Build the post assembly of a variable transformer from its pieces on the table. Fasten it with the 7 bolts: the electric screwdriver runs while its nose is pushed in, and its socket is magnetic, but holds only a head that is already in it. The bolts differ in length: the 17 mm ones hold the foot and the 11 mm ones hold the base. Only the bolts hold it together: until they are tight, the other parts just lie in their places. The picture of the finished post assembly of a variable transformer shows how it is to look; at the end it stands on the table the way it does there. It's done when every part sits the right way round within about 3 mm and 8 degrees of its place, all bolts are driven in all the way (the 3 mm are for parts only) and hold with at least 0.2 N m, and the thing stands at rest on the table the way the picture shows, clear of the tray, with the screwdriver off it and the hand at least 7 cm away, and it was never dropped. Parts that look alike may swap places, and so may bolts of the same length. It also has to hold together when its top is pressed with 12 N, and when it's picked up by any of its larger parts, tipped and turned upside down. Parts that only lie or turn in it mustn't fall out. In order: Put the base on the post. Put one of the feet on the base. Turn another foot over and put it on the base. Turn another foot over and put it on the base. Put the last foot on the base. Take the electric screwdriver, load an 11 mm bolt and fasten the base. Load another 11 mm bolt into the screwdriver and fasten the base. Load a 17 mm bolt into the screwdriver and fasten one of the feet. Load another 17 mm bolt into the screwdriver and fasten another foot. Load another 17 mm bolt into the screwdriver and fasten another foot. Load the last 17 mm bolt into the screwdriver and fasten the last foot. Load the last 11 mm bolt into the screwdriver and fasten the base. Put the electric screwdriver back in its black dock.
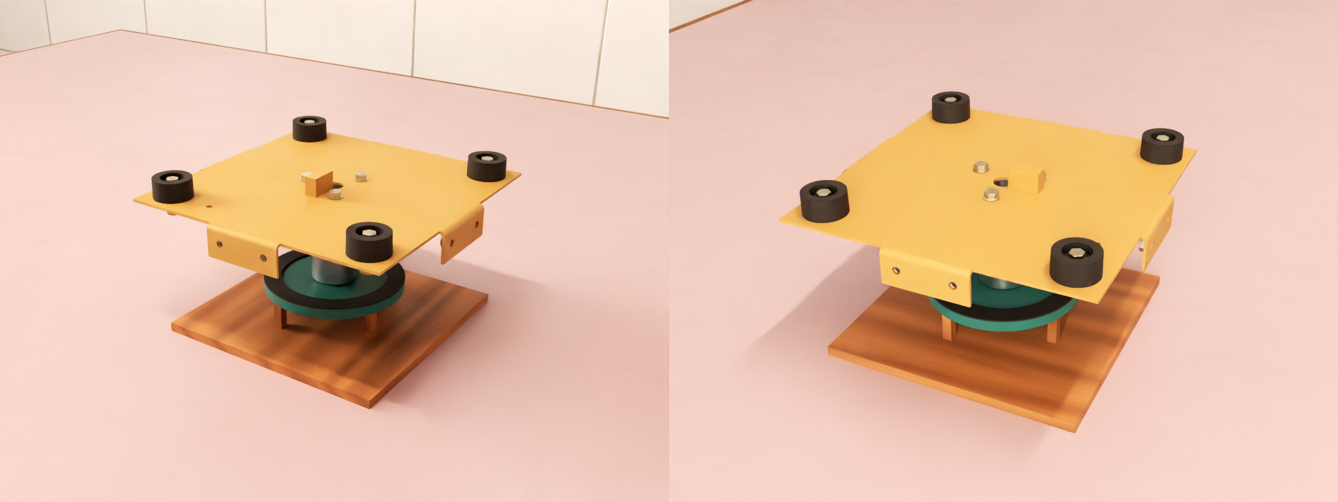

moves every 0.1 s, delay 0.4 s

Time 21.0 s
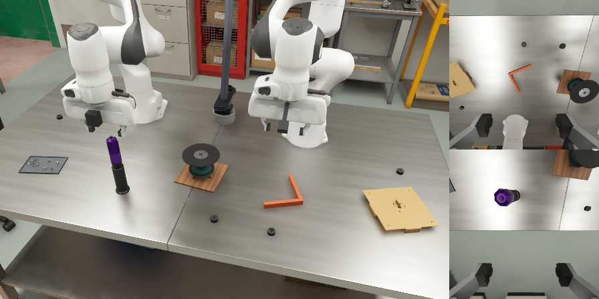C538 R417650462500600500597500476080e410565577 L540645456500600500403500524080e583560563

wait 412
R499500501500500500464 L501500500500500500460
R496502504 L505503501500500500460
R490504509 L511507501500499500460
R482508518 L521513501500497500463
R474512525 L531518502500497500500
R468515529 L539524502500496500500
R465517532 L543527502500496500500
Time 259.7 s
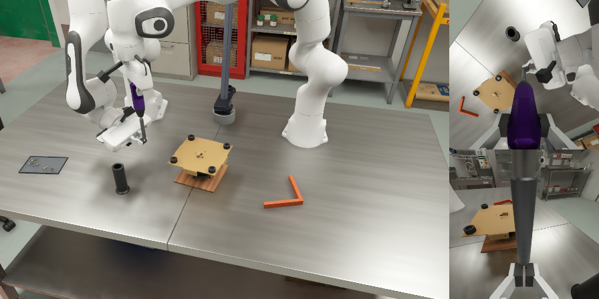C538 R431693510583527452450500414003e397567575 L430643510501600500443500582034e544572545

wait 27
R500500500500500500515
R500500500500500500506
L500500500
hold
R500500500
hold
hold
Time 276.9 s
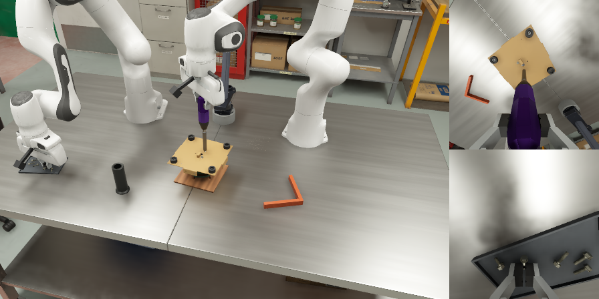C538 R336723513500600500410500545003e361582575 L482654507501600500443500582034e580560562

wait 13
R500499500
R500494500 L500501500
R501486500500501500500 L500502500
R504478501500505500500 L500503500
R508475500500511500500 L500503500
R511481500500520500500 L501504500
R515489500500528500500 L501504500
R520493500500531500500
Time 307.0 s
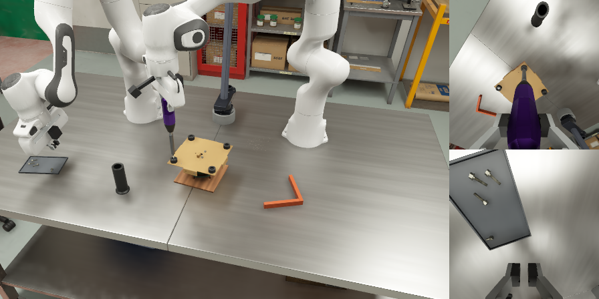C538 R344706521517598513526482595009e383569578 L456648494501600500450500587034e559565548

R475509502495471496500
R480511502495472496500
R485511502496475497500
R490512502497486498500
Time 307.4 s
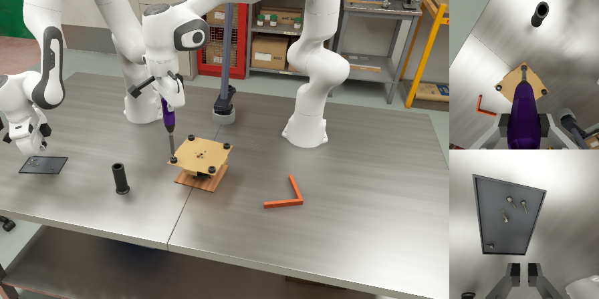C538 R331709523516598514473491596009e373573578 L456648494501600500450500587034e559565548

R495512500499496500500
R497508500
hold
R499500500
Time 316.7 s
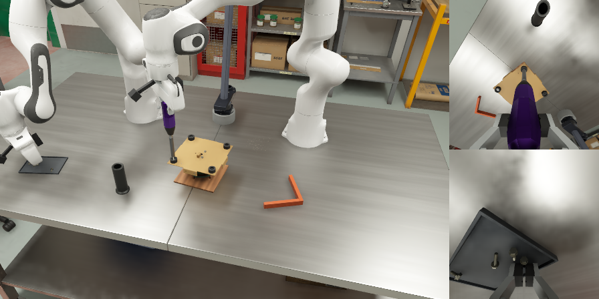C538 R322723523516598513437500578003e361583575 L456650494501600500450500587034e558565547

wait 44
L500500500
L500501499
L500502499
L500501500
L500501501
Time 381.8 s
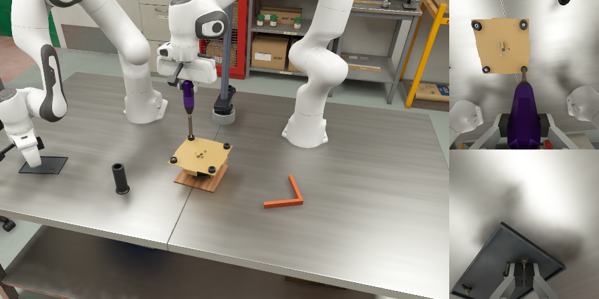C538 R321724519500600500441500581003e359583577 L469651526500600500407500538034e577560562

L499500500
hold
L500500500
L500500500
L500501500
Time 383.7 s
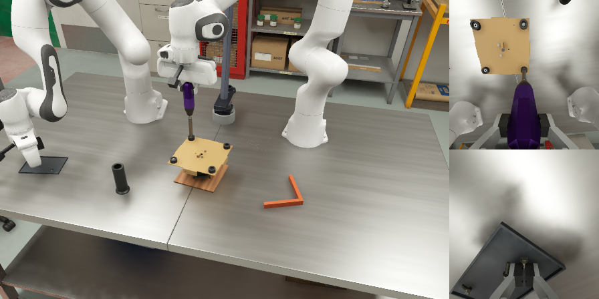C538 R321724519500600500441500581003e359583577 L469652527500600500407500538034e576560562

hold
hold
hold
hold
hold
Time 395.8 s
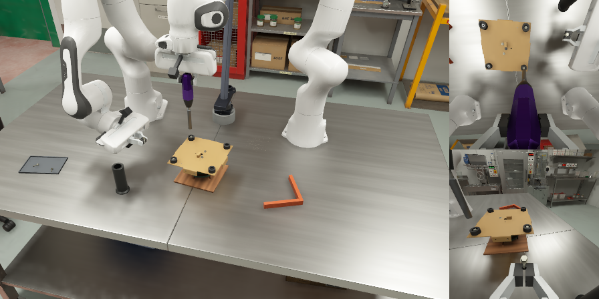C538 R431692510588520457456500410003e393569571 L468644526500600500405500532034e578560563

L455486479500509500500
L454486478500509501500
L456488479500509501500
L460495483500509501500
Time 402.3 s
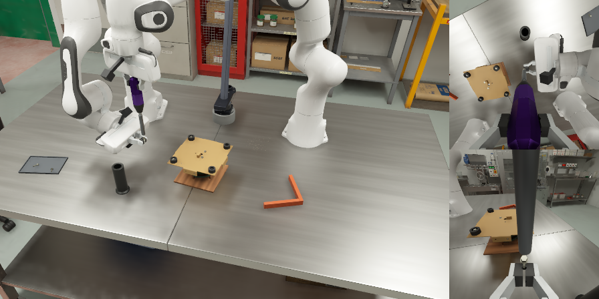C538 R431692510588520457456500410003e393569571 L430639509500600500418500557034e544572545

L500501500
L500501500
hold
L500501500
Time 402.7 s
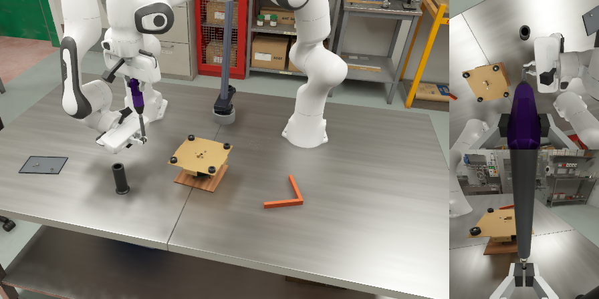C538 R431692510588520457456500410003e393569571 L430640509500600500418500557034e544572545

hold
L500501500
hold
L500501499
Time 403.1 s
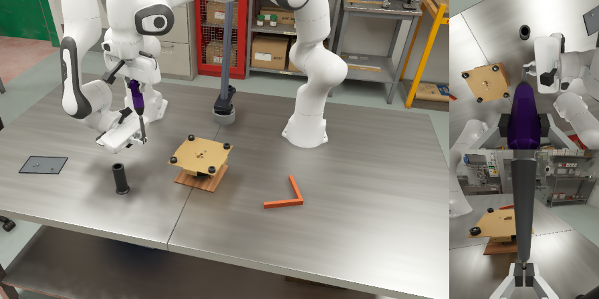C538 R431692510588520457456500410003e393569571 L430641509500600500418500557034e544572545

hold
L500501499
hold
L501500500
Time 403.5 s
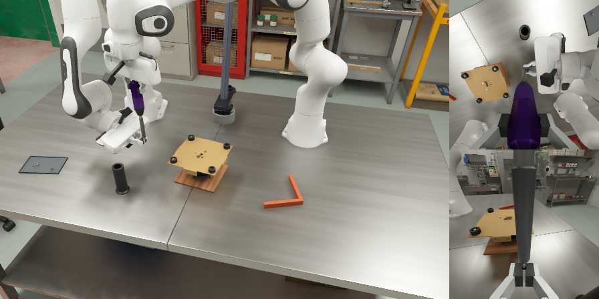C538 R431692510588520457456500410003e393569571 L430642509500600500418500557034e544572545

hold
L501498501
hold
L500498502
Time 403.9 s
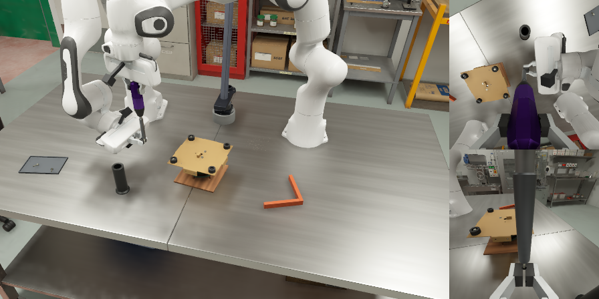C538 R431692510588520457456500410003e393569571 L430643509500600500418500557034e543572545

L499499501
hold
L499499499
hold
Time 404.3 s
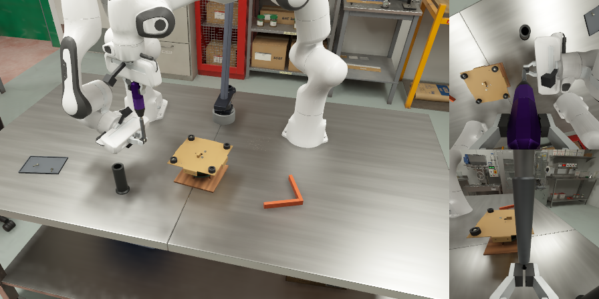C538 R431692510588520457456500410003e393569571 L430643509500600500418500557034e544572545

hold
L500499500
R500500500
hold
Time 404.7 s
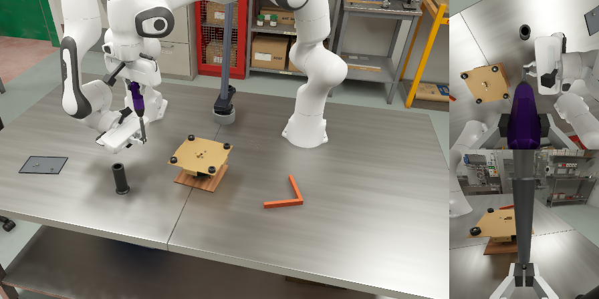C538 R431692510588520457456500410003e393569571 L430643509500600500418500557034e543572545

L500500500
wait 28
R500500500500500500515
R500500500500500500506
L500499500
hold
hold
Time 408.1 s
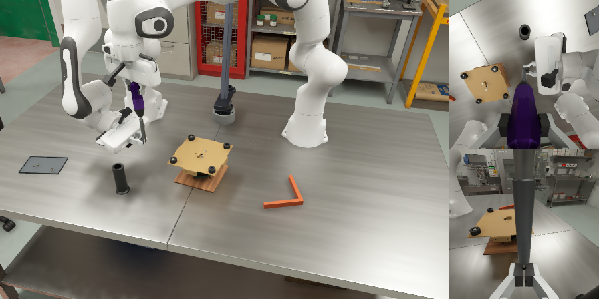C538 R431692510588520457456500410008e393569571 L430643509500600500418500557034e543572545

hold
R499500500 L500497500
R494499503 L500492500
R488497506 L504487498
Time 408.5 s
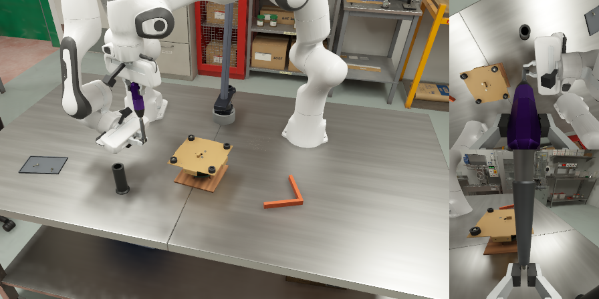C538 R431692510588520457456500410008e393569571 L430643509500600500418500557034e543572545

R477496508500500502500 L517489492
R468497509500499507505 L532494485
R460501507501498516500 L544497479
R456506504502496524500 L549499477
R454510501503495529497 L549501476
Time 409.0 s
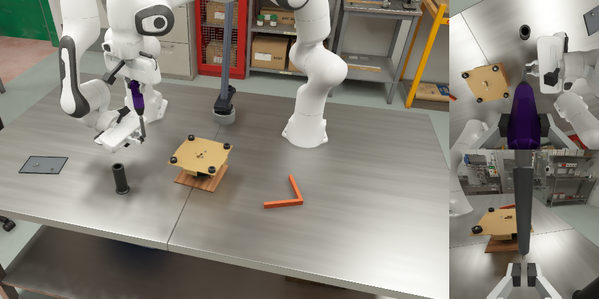C538 R428692511588520457456500410008e393568572 L431641509500600500418500557034e544572545

R455512499503494530500 L548502477
R455512499504493530500 L548501478
R455512499505492530507 L548501478
R455510499505492530500 L548502477
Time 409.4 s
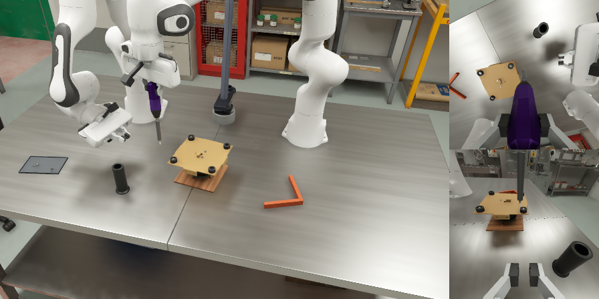C538 R412692514583539460459492409013e395565580 L448639501499600500418500557034e557565548

R455509499506491530500 L546503477
R454509500507490530500 L542506479
R455509500508489529500 L534510483
R458508499508489527500 L521511490
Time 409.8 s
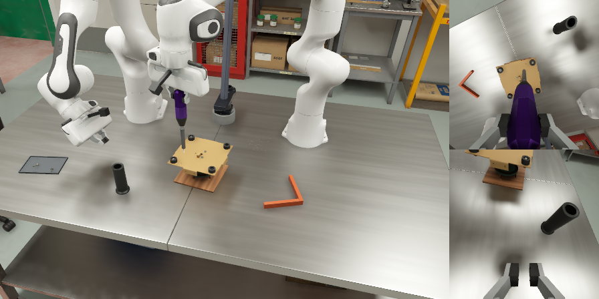C538 R392697514563572471475483405013e398563584 L469641491500600500418500557034e569562553

R461507499508490524500 L509510496
R458508500506489520500 L502506499
R454509500504488515500
R451510500503487509500
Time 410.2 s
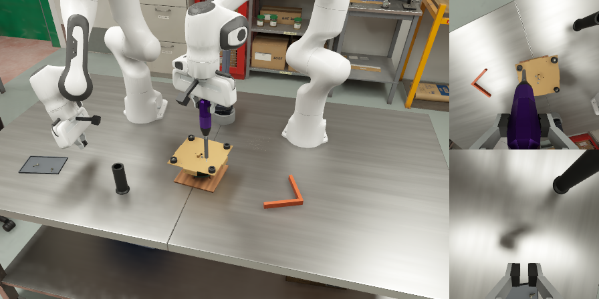C538 R370702514526596489499489401010e396564581 L488645482500600500418500557034e577560556

R450509499501487504500
R450510499500488501500 L500499500
R452511500499488500500
R458515500499489500500 L500499500
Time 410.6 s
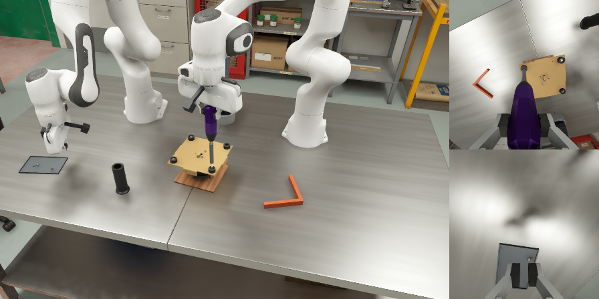C538 R354705514503600499516499401010e392566577 L489647481500600500418500557034e576560556

R467518500499491501500
R481517499500494501500
R491513500
R498508499
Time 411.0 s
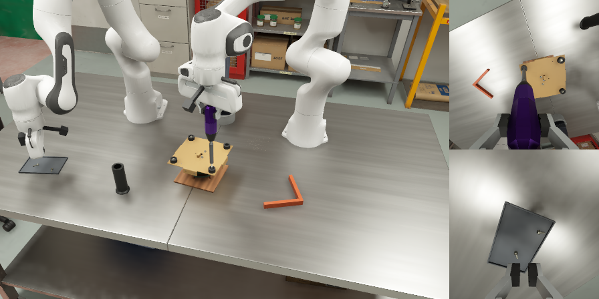C538 R333709514501600501535500406010e382572572 L489647481500600500418500557034e576560556

hold
hold
hold
R500500500
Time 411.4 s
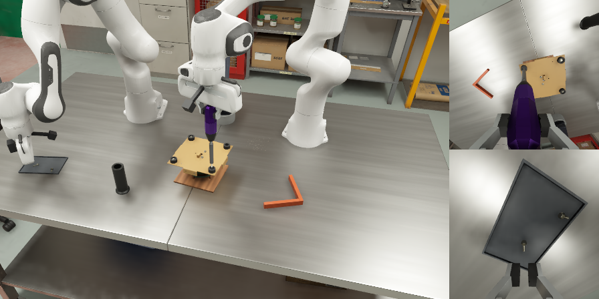C538 R323716514501600501544500410010e374578568 L489647481500600500418500557034e576560556

hold
hold
hold
hold
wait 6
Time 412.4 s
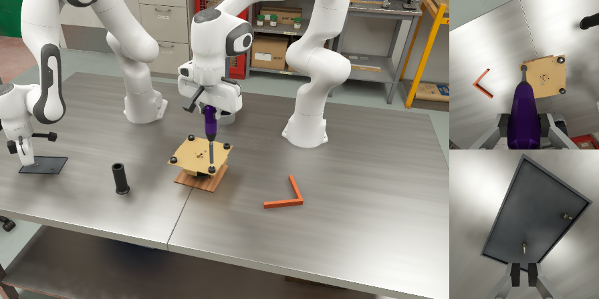C538 R323717514500600500544500410010e374578567 L489647481500600500418500557034e576560556

hold
hold
hold
hold
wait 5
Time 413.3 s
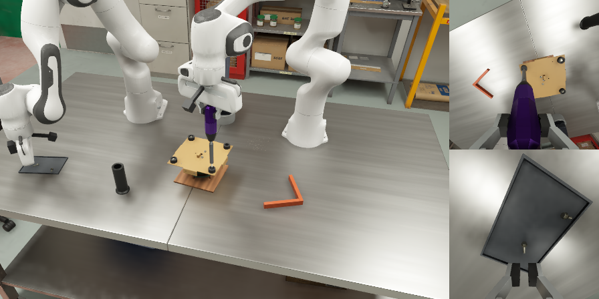C538 R323717514500600500544500410010e374578567 L489647481500600500418500557034e576560556

hold
hold
hold
hold
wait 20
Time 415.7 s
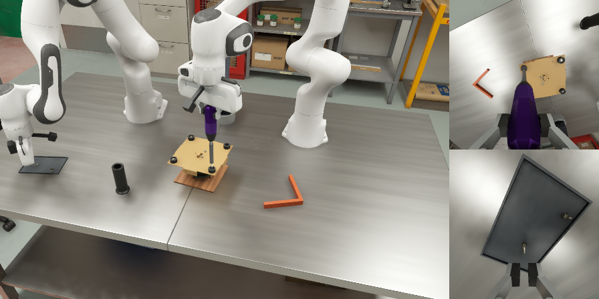C538 R323717514500600500544500410010e374578567 L489647481500600500418500557034e576560556

R500501500
R500504500 L500500500
R500507500 L500501500
R500510500 L500502500
R499512500 L500502500
R500512500
R500508500 L500500500
R500504500 L500500500
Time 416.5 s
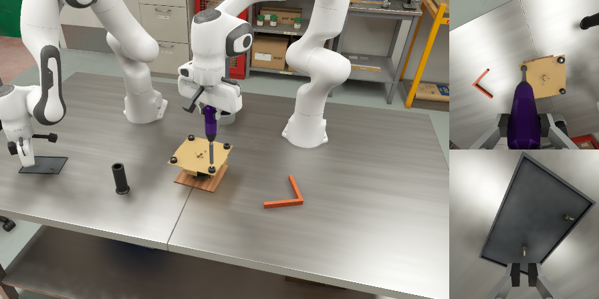C538 R323719514500600500544500410010e373580566 L489648481500600500418500557034e576560555

R499502501 L500501500
R499502500
R500502500 L500500500
L500500500
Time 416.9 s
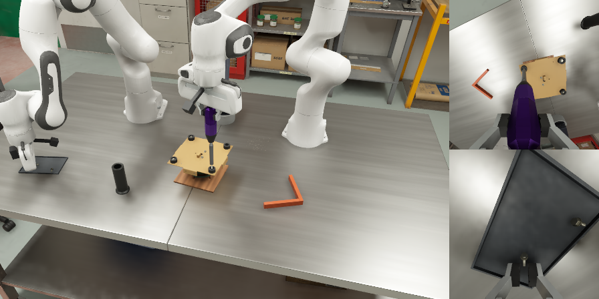C538 R323723514500600500544500410010e371582564 L489649481500600500418500557034e576560555

R500500500500500500490
L500500500
L500501500
L500501500
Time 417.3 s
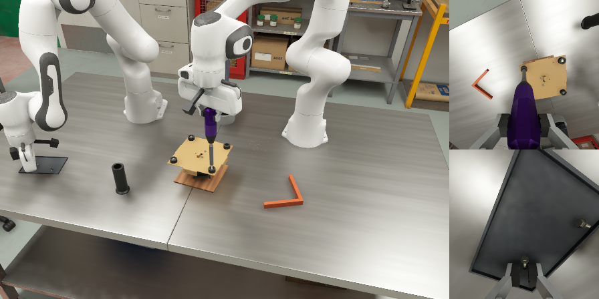C538 R323724514500600500544500410010e370583563 L489649481500600500418500557034e576560555

L500501500
L500501500
hold
hold
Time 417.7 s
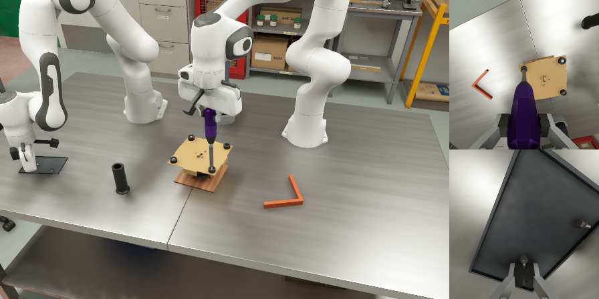C538 R323724514500600500544500410003e370583563 L489650481500600500418500557034e576560555

hold
hold
L500499500
hold
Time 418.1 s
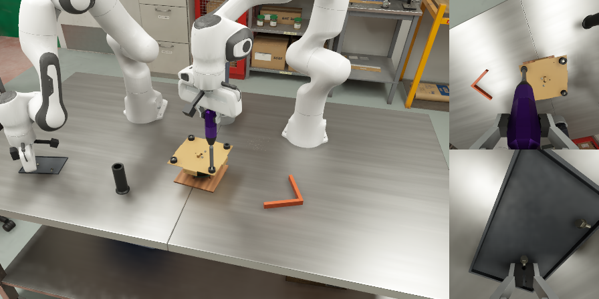C538 R323724514500600500544500410003e370583563 L489651481500600500418500557034e575560555

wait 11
R500497500
R500491500 L500500500
R503482500500501500500 L500501500
R509472499500503500500 L500501500
R522471499500506500500 L500501500
R538477499500509500500
R549486500501511499500 L500501500
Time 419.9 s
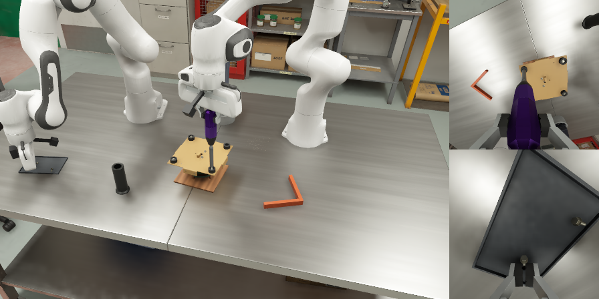C538 R323721514500600500543500410003e371581564 L489651481500600500418500557034e575560555

R551489500501513499500 L499501499
R551491500500513500500
R553490499500513500500 L500500500
R551490498499512495500
